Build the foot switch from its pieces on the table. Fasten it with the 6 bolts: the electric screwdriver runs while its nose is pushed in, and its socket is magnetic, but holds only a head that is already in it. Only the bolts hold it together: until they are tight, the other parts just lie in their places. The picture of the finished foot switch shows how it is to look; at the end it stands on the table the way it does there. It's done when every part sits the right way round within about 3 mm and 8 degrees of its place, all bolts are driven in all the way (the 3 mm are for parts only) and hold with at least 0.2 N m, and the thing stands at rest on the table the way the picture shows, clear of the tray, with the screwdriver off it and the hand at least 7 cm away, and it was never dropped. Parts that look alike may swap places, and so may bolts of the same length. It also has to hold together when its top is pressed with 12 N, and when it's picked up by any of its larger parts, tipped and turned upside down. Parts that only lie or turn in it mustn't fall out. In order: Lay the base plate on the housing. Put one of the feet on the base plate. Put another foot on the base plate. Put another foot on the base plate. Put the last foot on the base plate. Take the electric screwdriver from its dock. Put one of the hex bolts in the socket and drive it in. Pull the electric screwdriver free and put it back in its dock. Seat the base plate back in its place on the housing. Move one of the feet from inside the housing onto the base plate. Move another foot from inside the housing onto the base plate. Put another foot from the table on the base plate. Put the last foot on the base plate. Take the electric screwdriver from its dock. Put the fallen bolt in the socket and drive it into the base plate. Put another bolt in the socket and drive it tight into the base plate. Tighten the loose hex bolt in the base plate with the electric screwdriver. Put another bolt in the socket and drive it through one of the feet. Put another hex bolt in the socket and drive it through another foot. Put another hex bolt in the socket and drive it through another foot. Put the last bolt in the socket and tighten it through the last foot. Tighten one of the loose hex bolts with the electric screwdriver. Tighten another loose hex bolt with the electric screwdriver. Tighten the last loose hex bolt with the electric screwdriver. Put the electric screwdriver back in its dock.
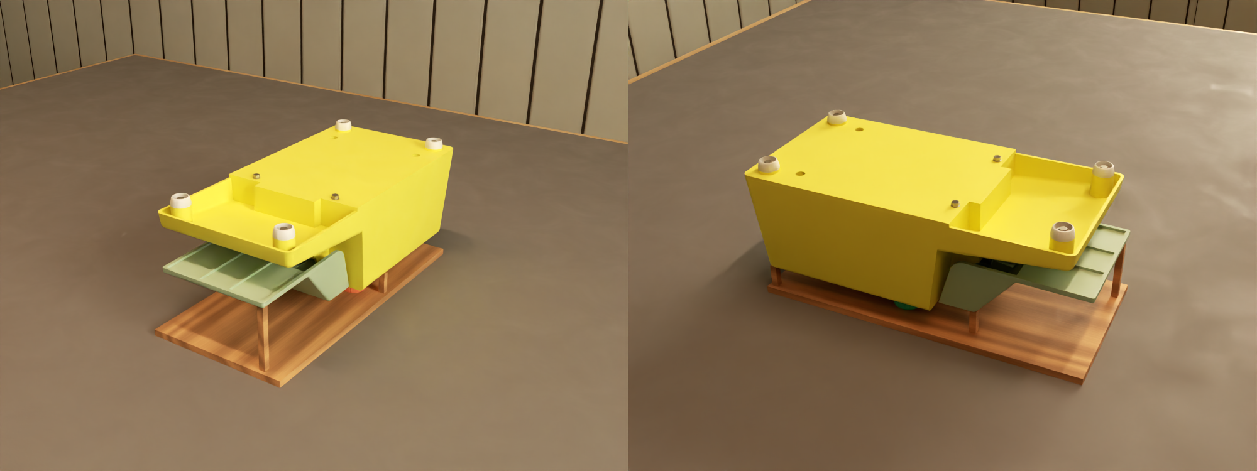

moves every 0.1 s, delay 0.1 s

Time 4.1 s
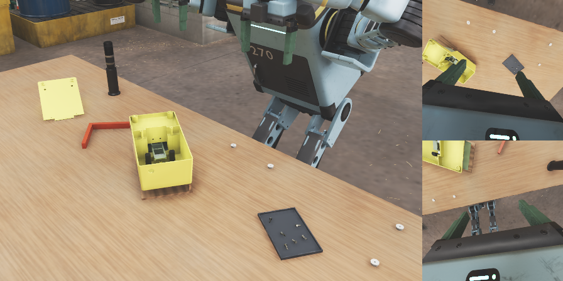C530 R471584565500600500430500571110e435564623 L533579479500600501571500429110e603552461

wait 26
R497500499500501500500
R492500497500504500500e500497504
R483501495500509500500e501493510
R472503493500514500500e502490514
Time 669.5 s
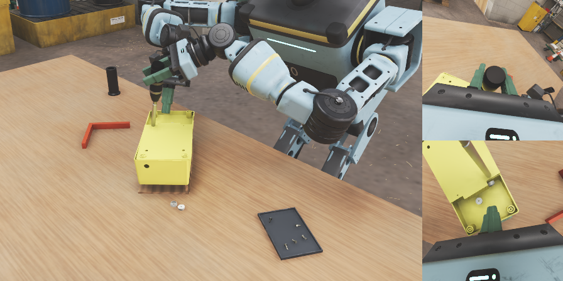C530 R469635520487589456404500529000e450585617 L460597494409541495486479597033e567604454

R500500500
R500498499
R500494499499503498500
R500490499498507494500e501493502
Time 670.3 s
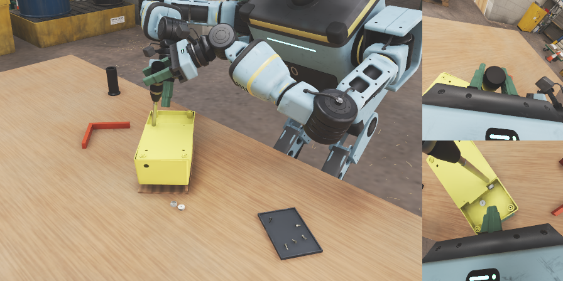C530 R469629520491588454412514545000e451582618 L460598495409541496486479597033e567604454

R499483498495525480500
R500483498496525479500
R499483498497525478500
R499483497498525478500
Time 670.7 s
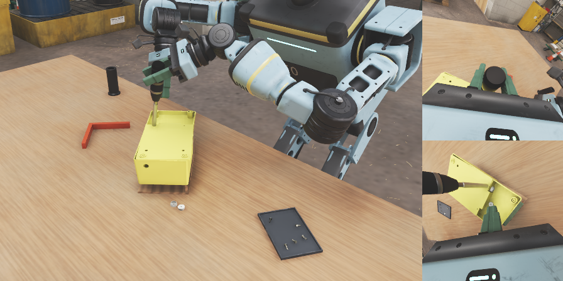C530 R469622519499587450442540571000e451582621 L460598495409541496486479597033e567604454

R499483497498524478500e501495505
R499483498499524478500
R498483498500524478500
R498483498500524478500
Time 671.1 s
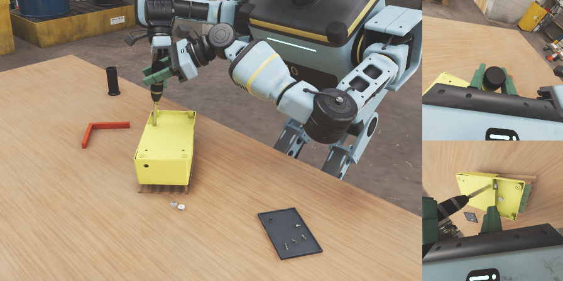C530 R469614518509584446487555583000e452581623 L460598495409541496486479597032e567604454

R498482498501524477500
R498483498502523477500
R497483497503522477500
R497483497503522476500
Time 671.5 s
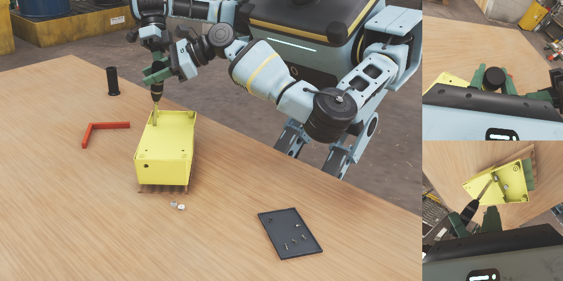C530 R468606518517580442535550579000e452580624 L460598495409541496486479597032e567604454

R497483497504522476500e501494501
R496483497505522476500
R496483496505521476515
R496484496506521475500
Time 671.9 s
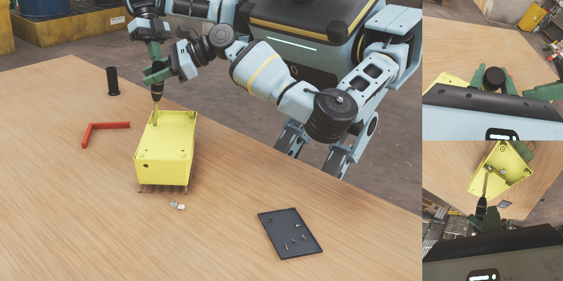C530 R466599517525576440574525563000e452578624 L460598494409541496486479597033e567604454

R495483496506521475540
R494484496507520475540
R493486496508519475540
R491487495509519475540
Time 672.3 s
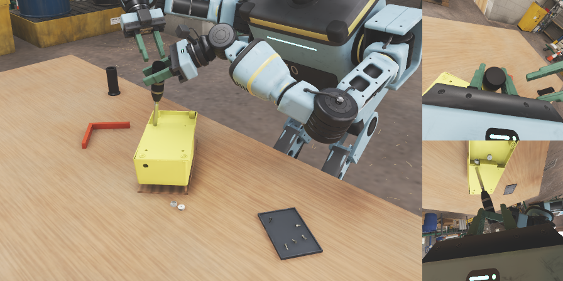C530 R464591515534570437592489537042e452577622 L460598494409541496486479597032e567604454

R489489494509519475534e500494495
R488493494510518475500
R488497494510518475500
R488502494511517474500
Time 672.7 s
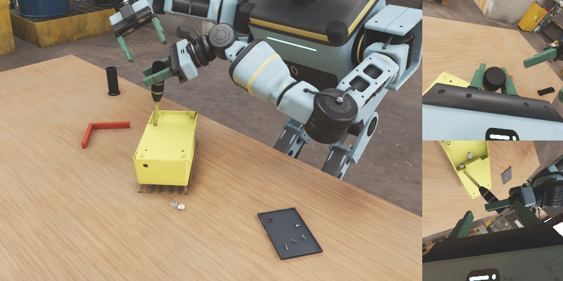C530 R460587513541564435587451507090e452575620 L460598494409541496486479597032e567604454

R489506494512516474500
R490510494512516474500
R492512495513516475500
R493514496514515475500
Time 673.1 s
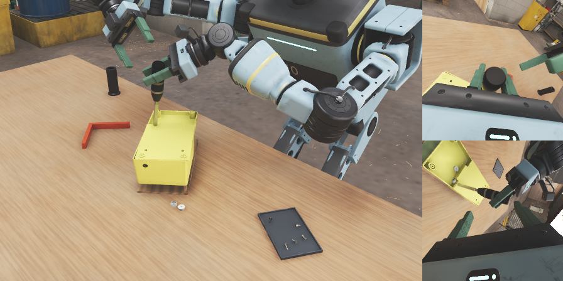C530 R455589511549557434559423477090e451577617 L460598494409541496486479597032e567604454

R494515496514514474500e499503496
R495516497514513474500
R496515497515513474500
R496517498516513474500
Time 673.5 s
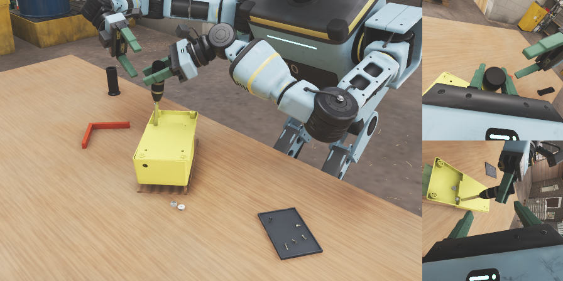C530 R453595509556550434518415451090e451579616 L460598494409541496486480597032e568603454

R496515498516512475500
R496515498516511475500
R497515498517510474500
R498516498518510474500
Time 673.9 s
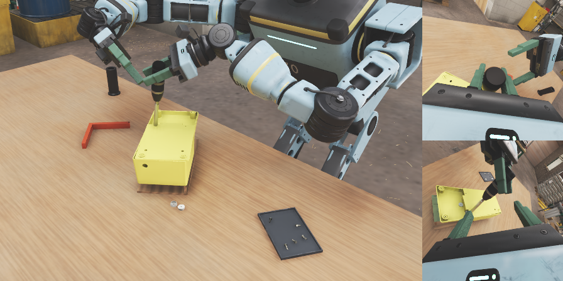C530 R451601509562543434476430432090e450582614 L460598494409541496486479597032e568603454

R498516498518509475500e499503494
R498516499519509475500
R498514499518508476500
R499511499515506479500
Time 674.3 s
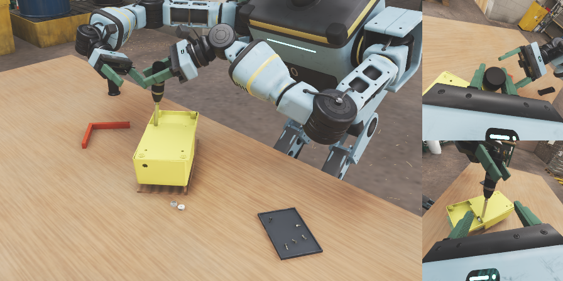C530 R451609508568535436445467424090e450584611 L460598494409541495486479597032e567605453

R500512499512504483500
R499508499509503489500
R499505499505502494500
R500502500502501497500
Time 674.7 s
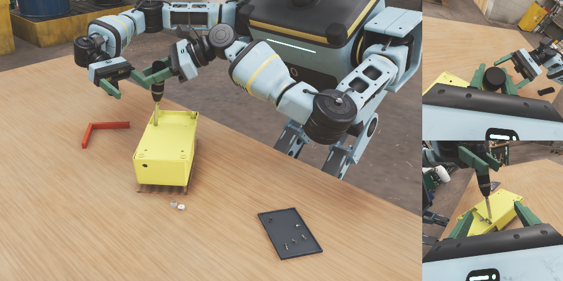C530 R450613508571529436434497425090e450587608 L460598494409541495486479597032e567605453

R500501500
hold
hold
hold
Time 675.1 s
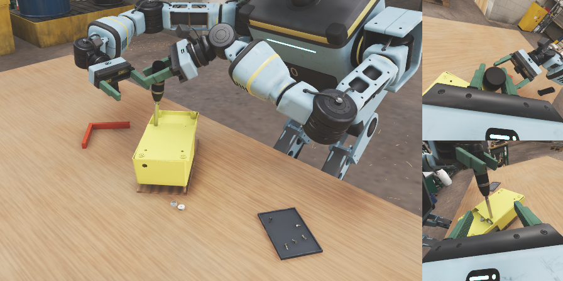C530 R450613508572528436433500425090e449587608 L460598494409541495486480597032e567605453

hold
hold
hold
hold
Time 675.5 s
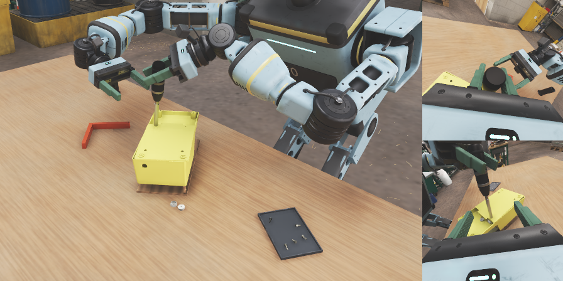C530 R450613508572528436434500425090e449587608 L460598494409541495486480597032e567604453

hold
hold
hold
hold
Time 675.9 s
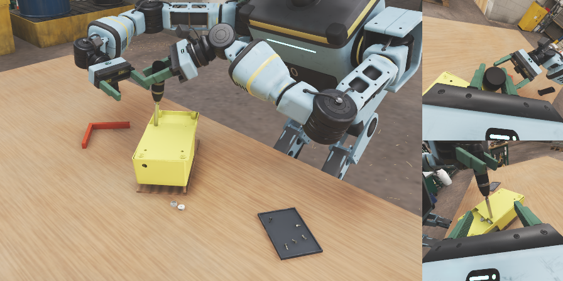C530 R450613508572528436434500425090e449587608 L460598494409541495486480597032e567604454

hold
hold
hold
hold
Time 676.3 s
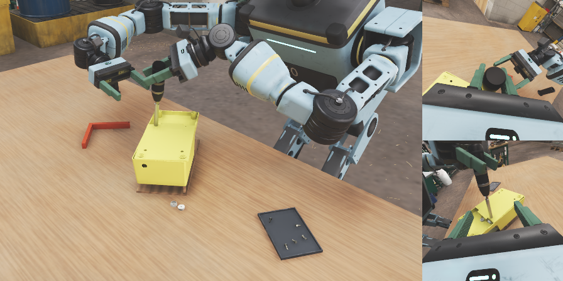C530 R450613508572528436434500425090e449587608 L460598494409541495486480597032e567604453

hold
hold
hold
hold
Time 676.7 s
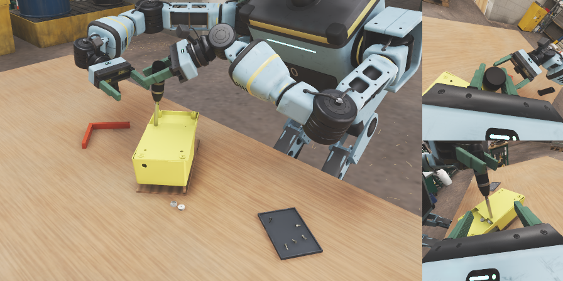C530 R450613508572528436434500425090e449587608 L460598494409541495486480597032e567605453

hold
hold
hold
hold
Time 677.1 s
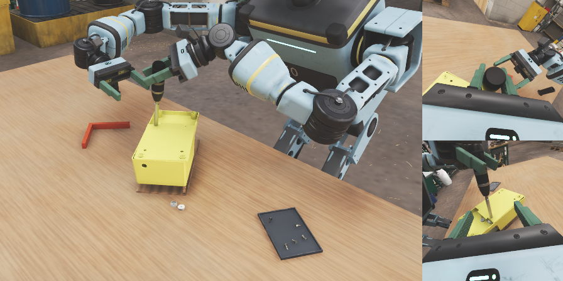C530 R450613508572528436434500425090e449587608 L460598494409541496486480597032e567605453

hold
hold
hold
hold
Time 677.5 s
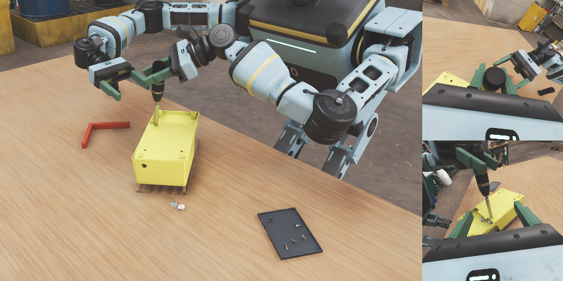C530 R450613508572528436434500425090e449587608 L460598494409541495486480597032e567605453

hold
hold
hold
hold
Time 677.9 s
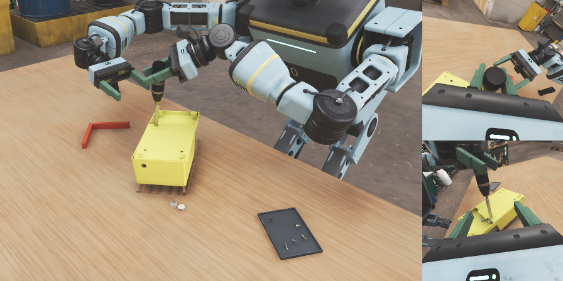C530 R450613508572528436434500425090e449587608 L460598494409541495486480597032e567605453

R502502498
R505503495
R509505492
R512506489
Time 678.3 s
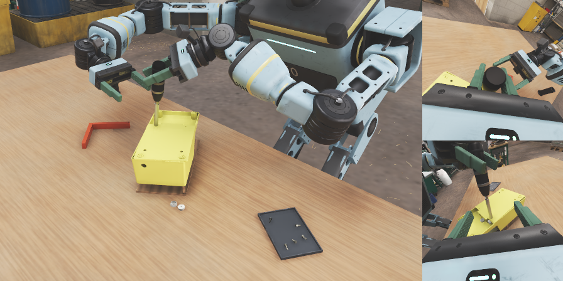C530 R451614507572528436434500425090e449587608 L460598494409541495486480597032e567605453

R515508488
R516508487
R516509486
R515509486
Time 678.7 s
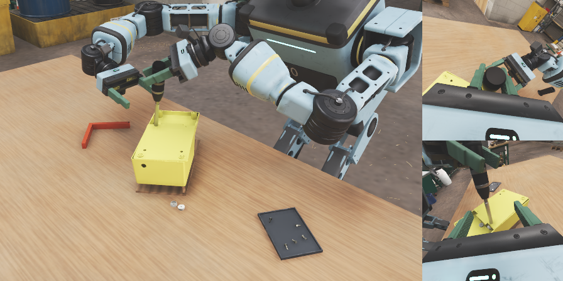C530 R457617502572528436434500425090e449588606 L460598494409541495486480597032e567605453

R515509487
R514508489
R511506491
R507504494500499500500e500498494
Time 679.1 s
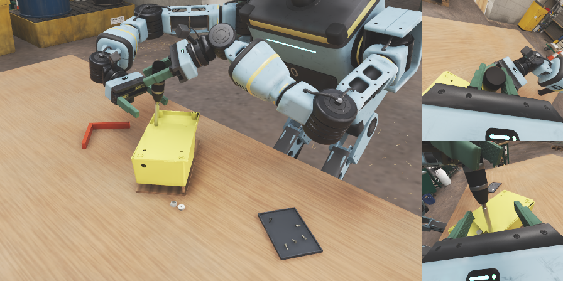C530 R464620497572528436434500425090e449590603 L460598494409541495486480597032e567604454

R503502497 Le501497499
hold
hold
hold
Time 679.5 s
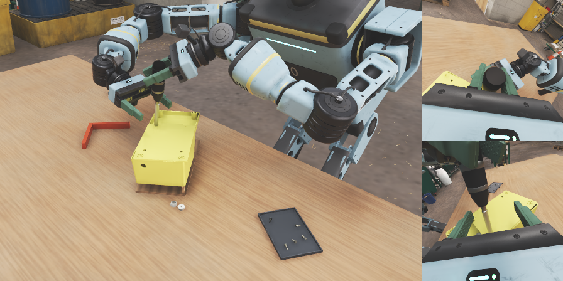C530 R466621495572528437434499425090e450589601 L460598494409542495486480597032e567603453

hold
hold
hold
hold
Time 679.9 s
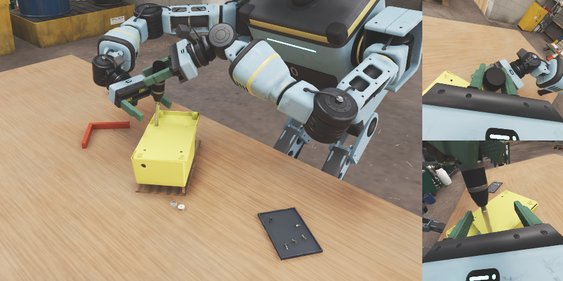C530 R466621495572528437434499425090e450589601 L460598494409541496486480597033e567604453

hold
hold
hold
hold
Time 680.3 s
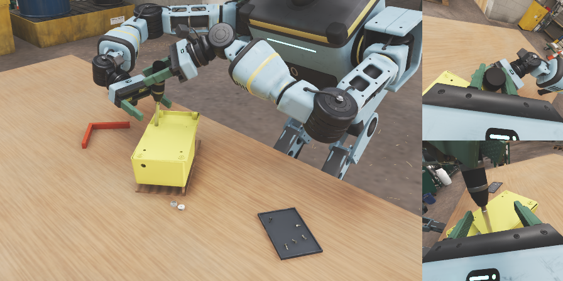C530 R466621495572528437434499425090e450589601 L460598494409541496486479597033e567604453

hold
hold
hold
hold
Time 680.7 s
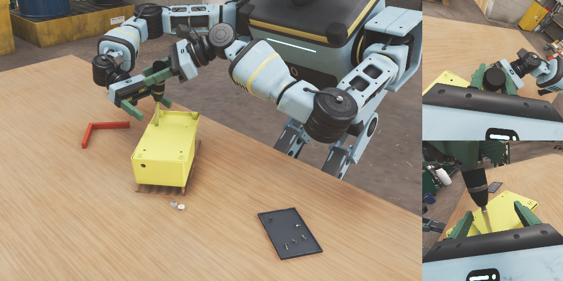C530 R466621495572528437434499425090e450589601 L460598494409542495486480597032e567603453

hold
hold
hold
hold
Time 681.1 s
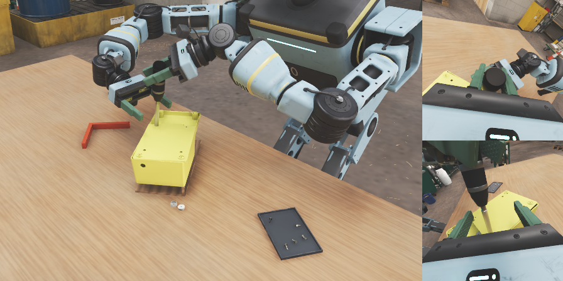C530 R466621495572528437434499425090e450589601 L460598494409541496486479597032e567604453

hold
hold
hold
hold
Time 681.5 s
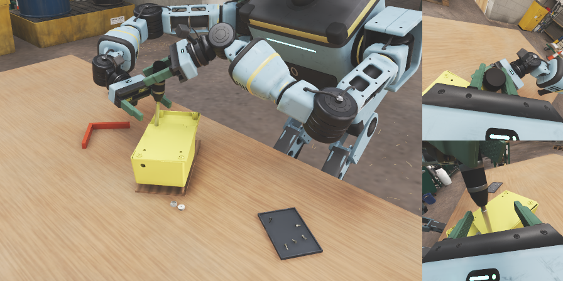C530 R466621495572528437434499425090e450589601 L460598494409541495486480597032e567604453

hold
hold
hold
hold
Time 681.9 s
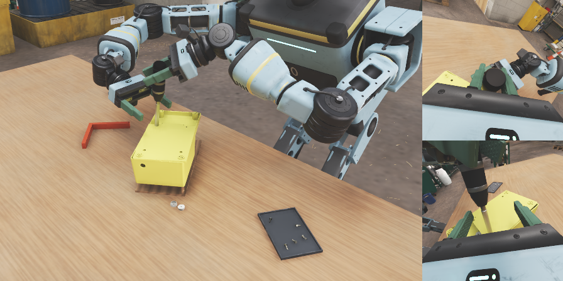C530 R466621495572528437434499425090e450589601 L460598495409542496486480597033e567604453

hold
hold
hold
hold
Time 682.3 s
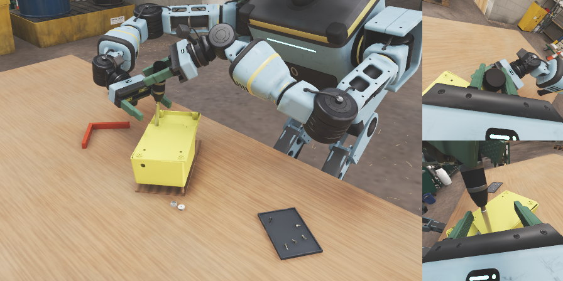C530 R466621495572528437434499425090e450589601 L460598494409541495486479597033e567604453

hold
hold
hold
hold
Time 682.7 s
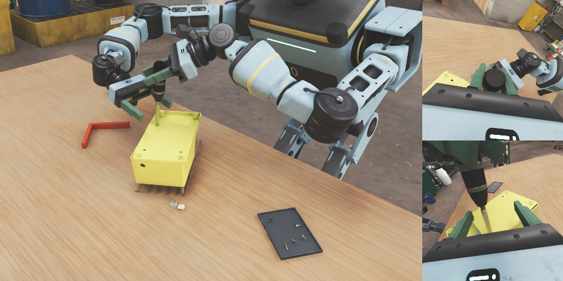C530 R466621495572528437434499425090e450589601 L460598494409541495486480597032e567604453

hold
hold
hold
hold
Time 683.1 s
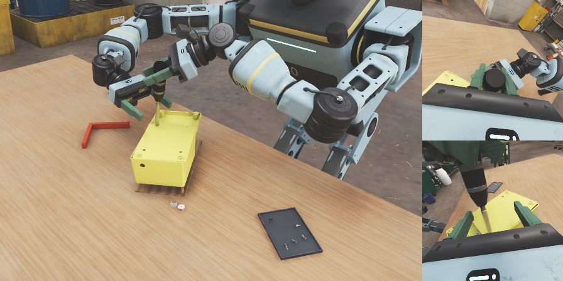C530 R466621495572528437434499425090e450589601 L460598494409541495486480597033e567603453

hold
hold
hold
hold
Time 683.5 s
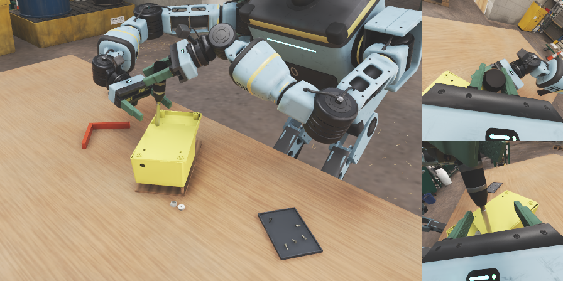C530 R466621495572528437434499425090e450589601 L460598494409541496486479597033e567604453

hold
hold
hold
hold
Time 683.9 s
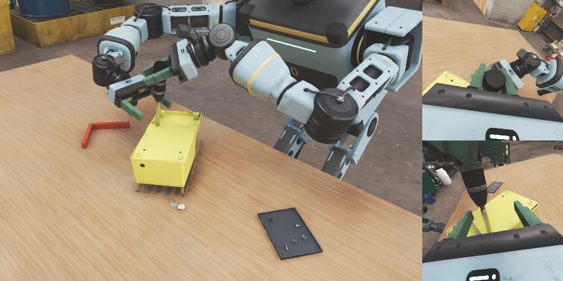C530 R466621495572528437434499425090e450589601 L460597494409541496486479597032e567604453

hold
hold
hold
hold
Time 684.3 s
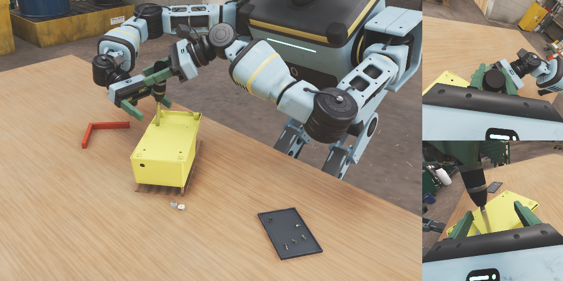C530 R466621495572528437434499425090e450589601 L460598494409541495486480597033e567604453

hold
hold
hold
hold
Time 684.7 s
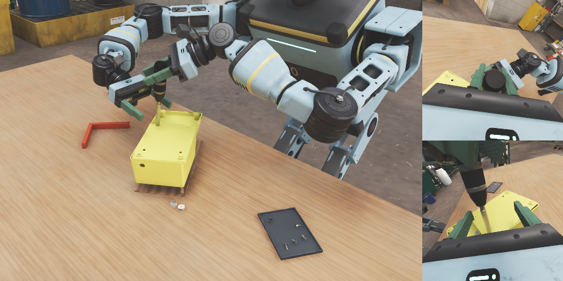C530 R466621495572528437434499425090e450589601 L460598494409542495486480597032e567603453

hold
hold
hold
hold
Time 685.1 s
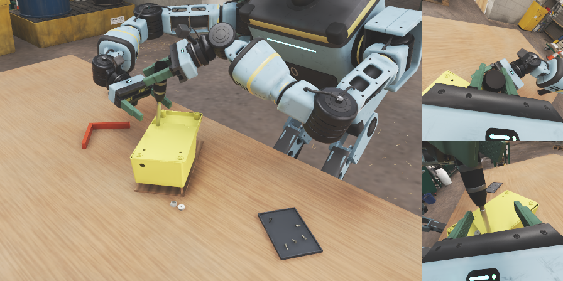C530 R466621495572528437434499425090e450589601 L460598494409542496486480597032e567603453

hold
hold
hold
hold
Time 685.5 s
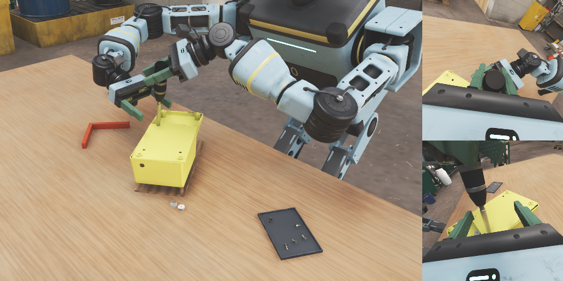C530 R466621495572528437434499425090e450589601 L460598494409542495486480597032e567603453

hold
hold
hold
hold
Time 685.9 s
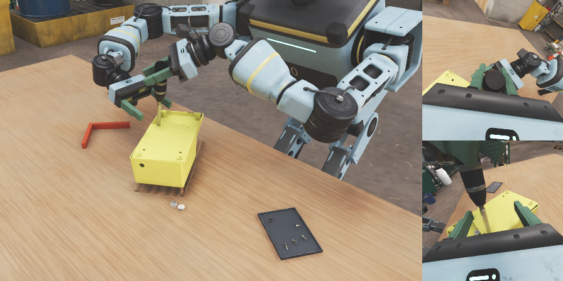C530 R466621495572528437434499425090e450589601 L460598494409542495486480597032e567603453

hold
hold
hold
hold
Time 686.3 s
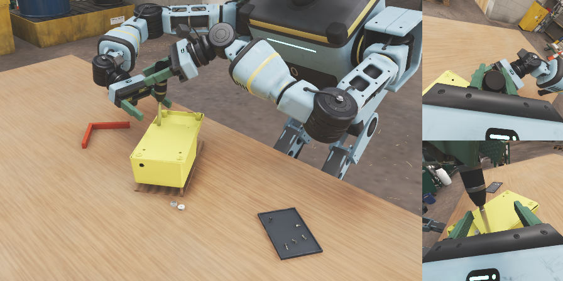C530 R466621495572528437434499425090e450589601 L460598494409542495485480597032e567603453

hold
hold
hold
hold
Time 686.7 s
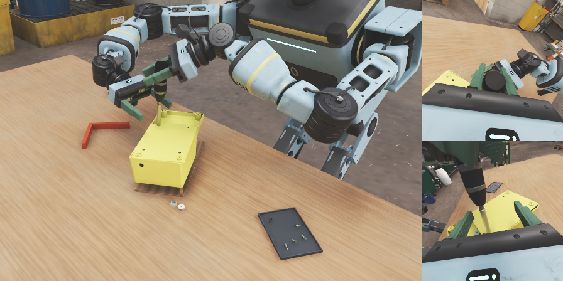C530 R466621495572528437434499425090e450589601 L460597494409541496486479597032e567604453

hold
hold
hold
hold
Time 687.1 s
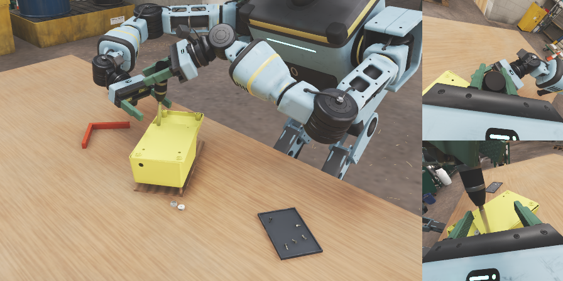C530 R466621495572528437434499425090e450589601 L460598494409541496486479597032e567604453

hold
hold
hold
hold
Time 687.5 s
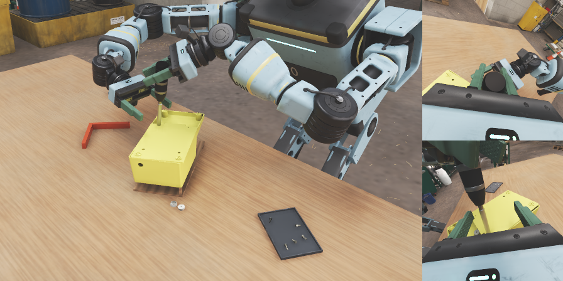C530 R466621495572528437434500425090e450589601 L460598494409542496486479597032e567603453

hold
hold
hold
hold
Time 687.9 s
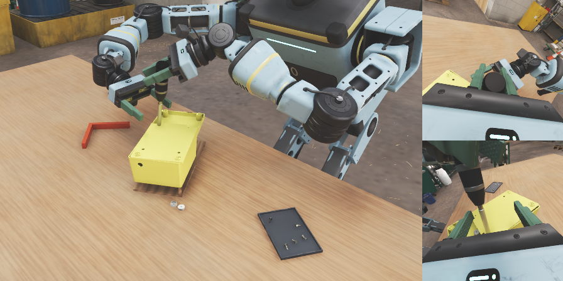C530 R466621495572528437434499425090e450589601 L460598494409542496486479597032e567604453

hold
hold
hold
hold
